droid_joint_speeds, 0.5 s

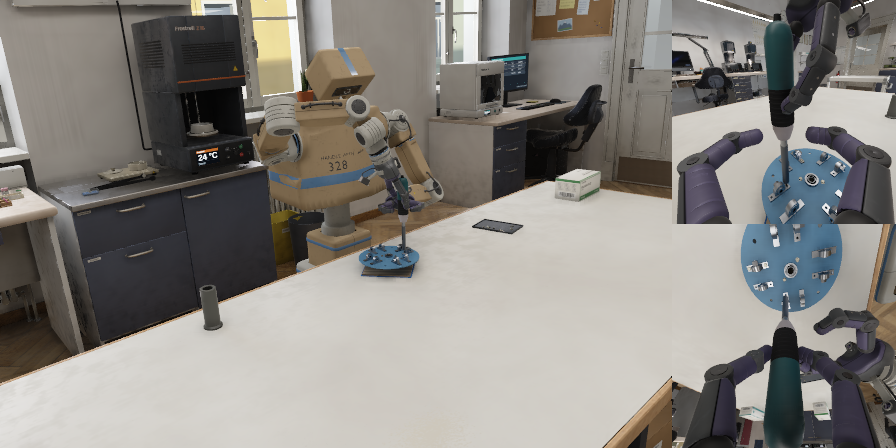R joints 122 26 -105 97 -60 24 9, 452 -111 196, 13 37 -92, -94 35 0, 24, tips 0 -19 145, 0 21 146. L joints 31 11 -74 112 30 -32 106, 431 -92 164, 74 -68 0, -68 -74 0, 44, tips 0 31 130, 0 -30 131. Torso joints 394. Base. Camera 1536 -1216 643, -75 59 -31, 63 77 -7

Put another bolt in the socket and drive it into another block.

[-0.02, 0.02, -0.01, 0.02, 0.01, -0.03, 0.00, 0.93, 0.000, 0.000, 0.000, 0.000, 0.000, 0.000, 0.00, 0.00, 0.00, 0.00, 0.00, 0.00, 0.00, 0.65, 0.000, 0.000, 0.000, 0.000, 0.000, 0.000, 0.000, 0.000, 0.000, 0.000]
